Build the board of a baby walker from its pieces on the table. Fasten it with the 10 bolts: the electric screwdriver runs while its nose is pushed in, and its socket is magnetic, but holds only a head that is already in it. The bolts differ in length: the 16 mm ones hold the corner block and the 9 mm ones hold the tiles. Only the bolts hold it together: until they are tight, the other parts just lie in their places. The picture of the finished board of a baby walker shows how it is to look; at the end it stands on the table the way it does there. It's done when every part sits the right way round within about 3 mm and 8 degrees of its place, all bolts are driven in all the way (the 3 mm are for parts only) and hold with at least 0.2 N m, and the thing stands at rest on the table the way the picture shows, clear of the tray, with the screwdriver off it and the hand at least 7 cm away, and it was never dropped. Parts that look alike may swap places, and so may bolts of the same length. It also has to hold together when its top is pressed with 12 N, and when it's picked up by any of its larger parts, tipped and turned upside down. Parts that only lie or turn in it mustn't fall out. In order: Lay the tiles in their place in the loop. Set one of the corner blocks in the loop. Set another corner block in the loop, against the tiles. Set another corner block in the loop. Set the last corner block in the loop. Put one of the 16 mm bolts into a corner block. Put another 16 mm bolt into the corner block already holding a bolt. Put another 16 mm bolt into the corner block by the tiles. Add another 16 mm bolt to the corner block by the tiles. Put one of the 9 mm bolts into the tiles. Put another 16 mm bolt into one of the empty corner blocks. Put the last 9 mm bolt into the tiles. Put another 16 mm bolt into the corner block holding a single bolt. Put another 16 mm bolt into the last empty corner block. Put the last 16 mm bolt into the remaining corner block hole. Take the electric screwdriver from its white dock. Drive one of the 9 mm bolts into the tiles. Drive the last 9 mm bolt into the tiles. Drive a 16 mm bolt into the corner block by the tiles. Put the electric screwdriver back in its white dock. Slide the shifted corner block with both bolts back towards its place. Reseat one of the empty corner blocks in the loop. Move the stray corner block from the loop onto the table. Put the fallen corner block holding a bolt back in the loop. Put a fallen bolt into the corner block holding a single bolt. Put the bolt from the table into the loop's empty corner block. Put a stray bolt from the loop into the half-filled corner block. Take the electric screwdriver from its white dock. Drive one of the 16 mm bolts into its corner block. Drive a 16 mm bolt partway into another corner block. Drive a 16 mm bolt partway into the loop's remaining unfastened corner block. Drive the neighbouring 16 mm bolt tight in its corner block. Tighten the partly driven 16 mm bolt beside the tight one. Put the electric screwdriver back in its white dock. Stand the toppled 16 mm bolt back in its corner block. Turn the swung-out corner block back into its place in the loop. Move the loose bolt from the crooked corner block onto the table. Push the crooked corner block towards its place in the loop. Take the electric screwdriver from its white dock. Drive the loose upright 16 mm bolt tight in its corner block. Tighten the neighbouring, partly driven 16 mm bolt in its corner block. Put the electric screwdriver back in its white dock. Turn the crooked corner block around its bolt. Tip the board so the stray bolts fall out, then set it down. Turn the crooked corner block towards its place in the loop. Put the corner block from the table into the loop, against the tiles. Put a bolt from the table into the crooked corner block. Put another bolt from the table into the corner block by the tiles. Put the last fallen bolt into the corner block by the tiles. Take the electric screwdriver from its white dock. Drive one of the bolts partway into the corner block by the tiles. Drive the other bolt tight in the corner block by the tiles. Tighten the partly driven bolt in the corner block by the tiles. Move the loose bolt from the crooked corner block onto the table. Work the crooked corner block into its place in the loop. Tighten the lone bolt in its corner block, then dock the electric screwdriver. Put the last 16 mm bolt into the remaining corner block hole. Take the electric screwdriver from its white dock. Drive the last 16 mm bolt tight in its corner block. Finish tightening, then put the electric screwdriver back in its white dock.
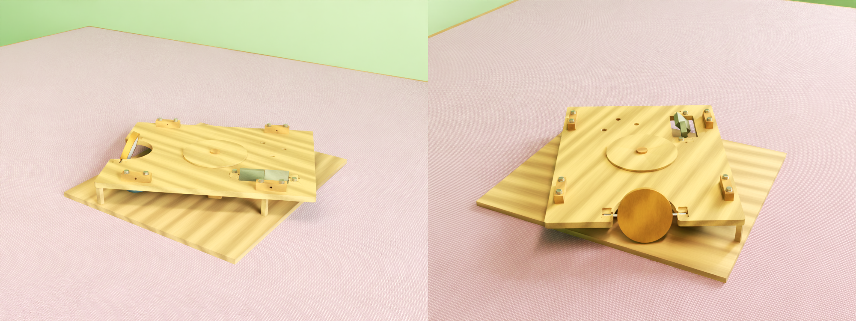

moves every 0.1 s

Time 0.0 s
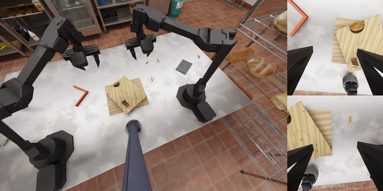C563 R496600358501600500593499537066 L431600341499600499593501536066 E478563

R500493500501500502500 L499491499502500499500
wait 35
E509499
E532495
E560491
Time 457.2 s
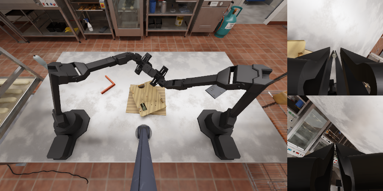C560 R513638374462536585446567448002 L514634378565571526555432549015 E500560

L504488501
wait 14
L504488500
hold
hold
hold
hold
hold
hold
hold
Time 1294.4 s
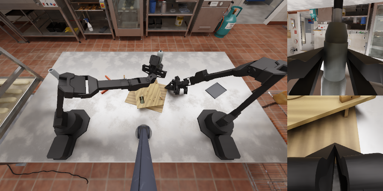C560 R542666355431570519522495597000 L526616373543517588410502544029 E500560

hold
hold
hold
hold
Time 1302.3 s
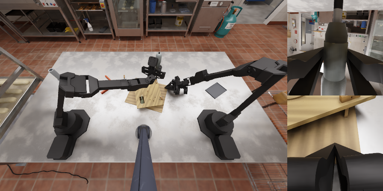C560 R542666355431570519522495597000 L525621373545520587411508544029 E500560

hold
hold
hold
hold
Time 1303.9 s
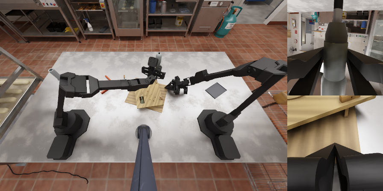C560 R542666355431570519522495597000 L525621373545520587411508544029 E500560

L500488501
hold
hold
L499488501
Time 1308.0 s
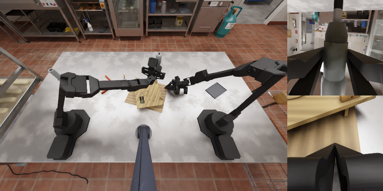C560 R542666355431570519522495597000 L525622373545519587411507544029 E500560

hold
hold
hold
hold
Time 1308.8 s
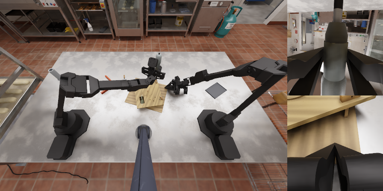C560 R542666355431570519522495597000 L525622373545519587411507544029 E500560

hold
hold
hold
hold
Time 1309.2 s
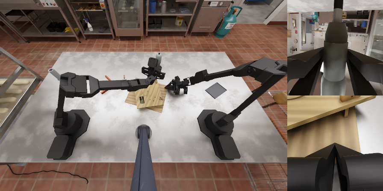C560 R542666355431570519522495597000 L525622373545519587411507544029 E500560

hold
hold
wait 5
L500486500
L500471499503500496500
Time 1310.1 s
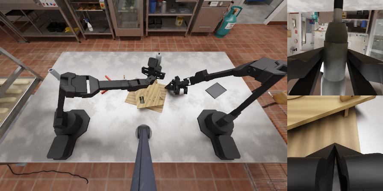C560 R542666355431570519522495597000 L525622373545519587411507544029 E500560

L500455499503501494500
L500449499504501493500
L501446499
L500446499
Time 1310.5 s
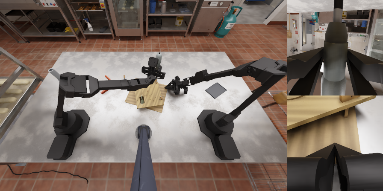C560 R542666355431570519522495597000 L525620373545519587411506545029 E500560

L499452499503500493500
L498468500502500495500
L499483500502500497500
L499486500502500498500
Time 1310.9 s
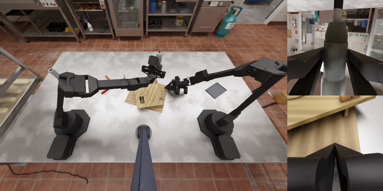C560 R542666355431570519522495597000 L525619373545519587411506545029 E500560

L499487500
hold
hold
hold
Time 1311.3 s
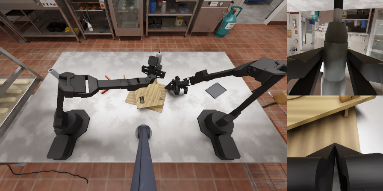C560 R542666355431570519522495597000 L525619373545519587411506545029 E500560

hold
hold
hold
hold
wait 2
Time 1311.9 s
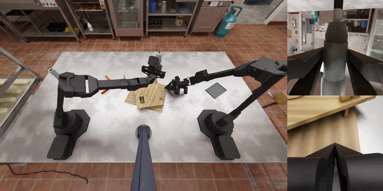C560 R542666355431570519522495597000 L525619373545519587411506545029 E500560

L500485501
hold
hold
hold
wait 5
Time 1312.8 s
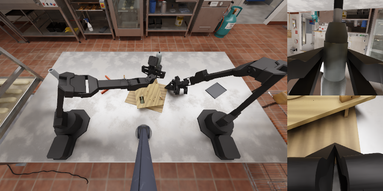C560 R542666355431570519522495597000 L525619373545519587411506545029 E500560

hold
hold
hold
hold
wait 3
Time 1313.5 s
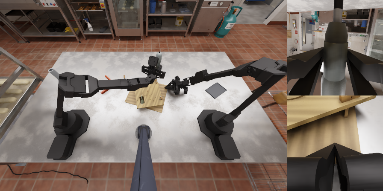C560 R542666355431570519522495597000 L525620373545519587411506545029 E500560

hold
hold
hold
hold
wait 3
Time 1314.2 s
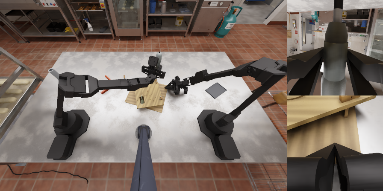C560 R542666355431570519522495597000 L525620373545519587411506545029 E500560

hold
hold
hold
hold
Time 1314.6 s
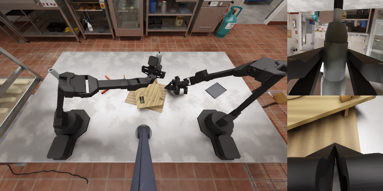C560 R542666355431570519522495597000 L525620373545519587411506545029 E500560

hold
hold
hold
hold
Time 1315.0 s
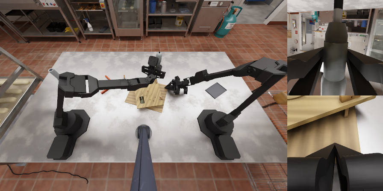C560 R542666355431570519522495597000 L525620373545519587411506545029 E500560

hold
hold
L500486501
L500488501
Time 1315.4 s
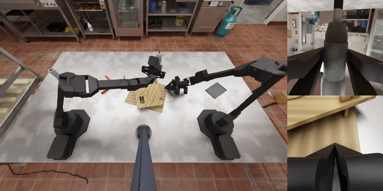C560 R542666355431570519522495597000 L525620373545519587411506545029 E500560

hold
L500489501
L500490501
L500490501
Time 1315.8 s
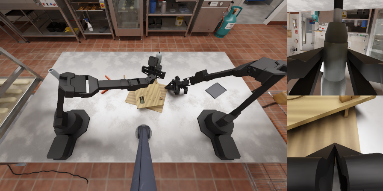C560 R542666355431570519522495597000 L525620373545519587411507545029 E500560

hold
hold
hold
hold
hold
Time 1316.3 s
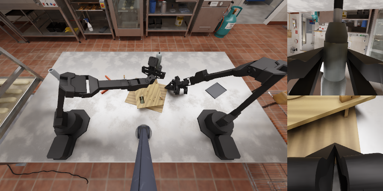C560 R542666355431570519522495597000 L525621373545519587411507545029 E500560

hold
hold
hold
hold
hold
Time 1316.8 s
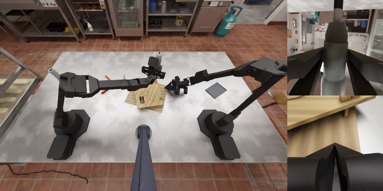C560 R542666355431570519522495597000 L525621373545519587411506545029 E500560

hold
hold
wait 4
L500488501
hold
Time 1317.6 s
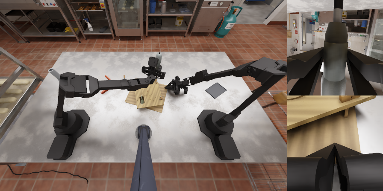C560 R542666355431570519522495597000 L525621373545519587411506545029 E500560

L500489501
hold
L499489501
hold
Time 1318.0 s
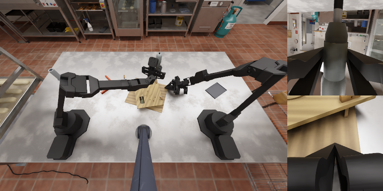C560 R542666355431570519522495597000 L525621373545519587411506545029 E500560

L499489501
L500489501
L500489501502500498500
hold
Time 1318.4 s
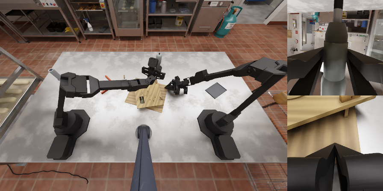C560 R542666355431570519522495597000 L525622373545519587411506545029 E500560

hold
hold
hold
hold
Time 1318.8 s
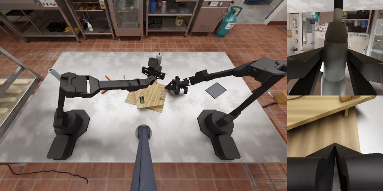C560 R542666355431570519522495597000 L525622373545519587411506545029 E500560

hold
hold
hold
hold
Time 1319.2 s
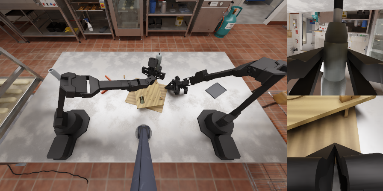C560 R542666355431570519522495597000 L525622373545519587411506545029 E500560

hold
hold
hold
hold
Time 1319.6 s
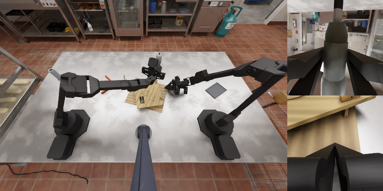C560 R542666355431570519522495597000 L525622373545519587411506545029 E500560

hold
hold
hold
hold
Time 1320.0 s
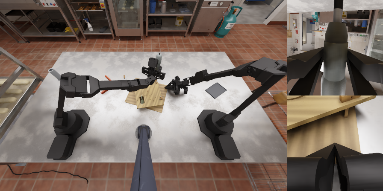C560 R542666355431570519522495597000 L525622373545519587411506545029 E500560

hold
hold
hold
hold
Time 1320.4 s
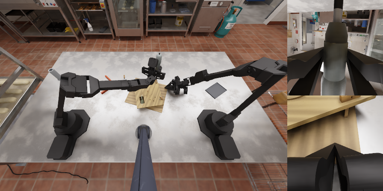C560 R542666355431570519522495597000 L525622373545519587411506545029 E500560

hold
hold
hold
hold
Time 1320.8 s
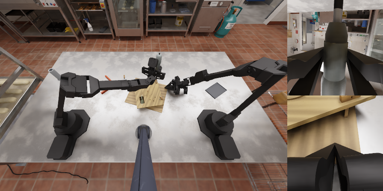C560 R542666355431570519522495597000 L525622373545519587411506545029 E500560

hold
hold
hold
hold
hold
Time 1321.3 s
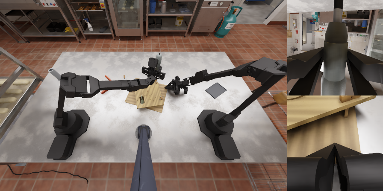C560 R542666355431570519522495597000 L525622373545519587411506545029 E500560

hold
hold
hold
hold
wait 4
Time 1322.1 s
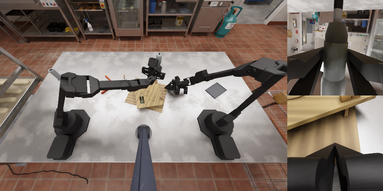C560 R542666355431570519522495597000 L525622373545519587411506545029 E500560

hold
hold
hold
hold
hold
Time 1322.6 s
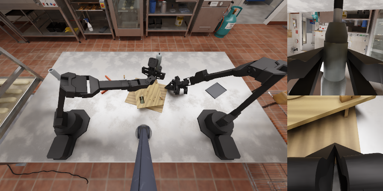C560 R542666355431570519522495597000 L525622373545519587411506545029 E500560

hold
hold
hold
hold
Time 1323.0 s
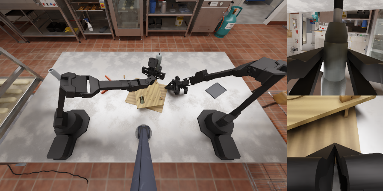C560 R542666355431570519522495597000 L525622373545519587411506545029 E500560

hold
hold
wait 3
L500487501
L502485500502500498500
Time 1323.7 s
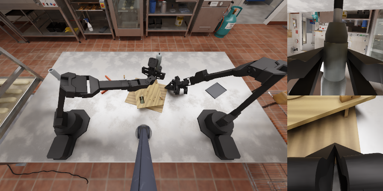C560 R542666355431570519522495597000 L525622373545519587411506545029 E500560

L504484499503500498500
hold
L505485498504500499500
L505485497504500499500
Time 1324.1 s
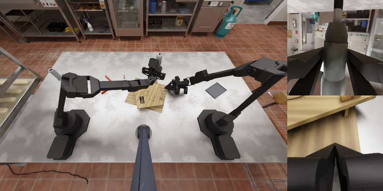C560 R542666355431570519522495597000 L526622373545518587411505545029 E500560

L505483496
L504484497504500499500
L503485498
L502490498502500499500
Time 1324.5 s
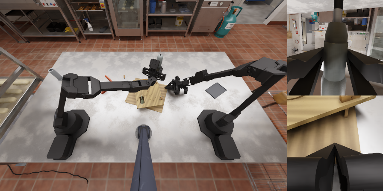C560 R542666355431570519522495597000 L526622372545518588411503545029 E500560

L500496499501500499500
L500500499500500500500
L499505499
L499510499499500500500
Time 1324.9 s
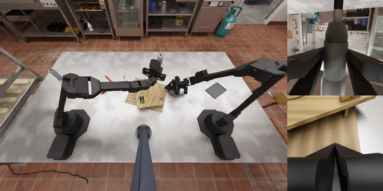C560 R542666355431570519522495597000 L526623372545517588411502545029 E500560

L499512499498500501500
L499511500
L498507499498500500500
L497498499499500499500
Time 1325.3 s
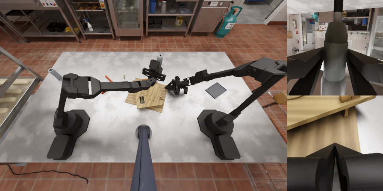C560 R542666355431570519522495597000 L526623372545517588411503545029 E500560

L497490498499500497500
L497488498
L498489498500500498500
hold
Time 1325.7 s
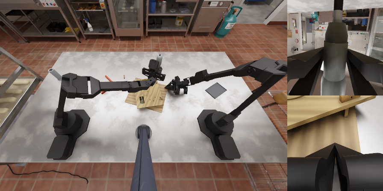C560 R542666355431570519522495597000 L526623372545517588411504545029 E500560

hold
L499491497
L499494497500500499500
L500504497499500501500
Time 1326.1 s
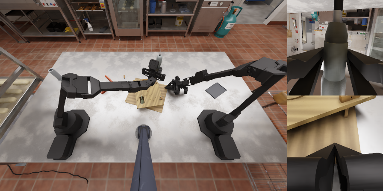C560 R542666355431570519522495597000 L526623372545517588411504545029 E500560

L501512498499500502500
L501513498499500503500
L501513498
L501511497
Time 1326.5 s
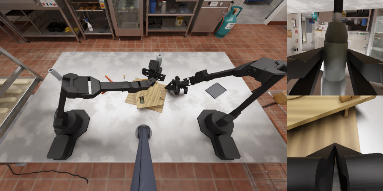C560 R542666355431570519522495597000 L526624372545517588411504545029 E500560

hold
L501511498
hold
hold
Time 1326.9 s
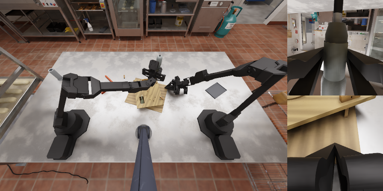C560 R542666355431570519522495597000 L526624372544517588411504545029 E500560

L500511498
hold
hold
hold
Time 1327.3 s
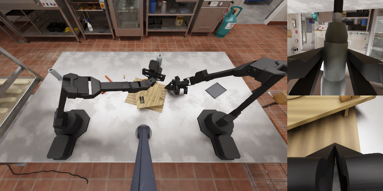C560 R542666355431570519522495597000 L526624372544517588411504545029 E500560

hold
hold
hold
hold
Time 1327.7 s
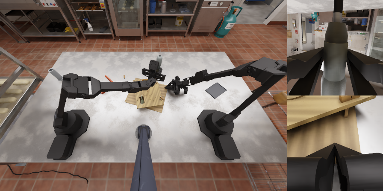C560 R542666355431570519522495597000 L526624372544517588411504545029 E500560

hold
L500507498
L500496498500500500500
L500482498501500498500
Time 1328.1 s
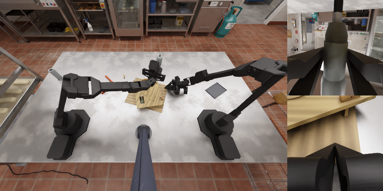C560 R542666355431570519522495597000 L526624372544517588411504545029 E500560

L500469499502501495500
L501458499503501493500
L501454500
L500449500504500492500
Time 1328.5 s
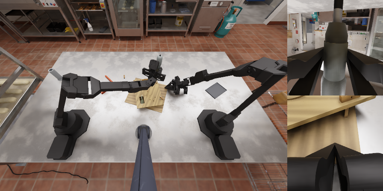C560 R542666355431569519522495597000 L526623372545517588411503545029 E500560

L500445500
L500441499505500491500
L499440499
L498444498504500492500
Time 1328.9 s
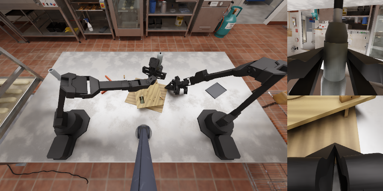C560 R542666355431570519522495597000 L526619372545516588411504545029 E500560

L497449498503500494500
L497450498
L498448498
L498447497
